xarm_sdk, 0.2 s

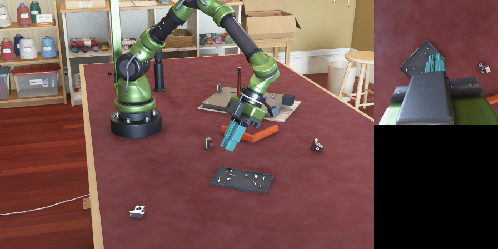R 199 -385 85, -49 -13 -86, -37 93 7, 6. Camera -162 -1522 617, 20 91 -37, 98 -22 -1
arm.set_servo_cartesian([198.5, -384.8, 85.1, 175.4, -30.2, -155.9])
arm.set_gripper_position(55)

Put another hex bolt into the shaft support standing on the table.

arm.set_servo_cartesian([189.7, -348.7, 95.3, 174.7, -15.3, -151.6])
arm.set_gripper_position(37)
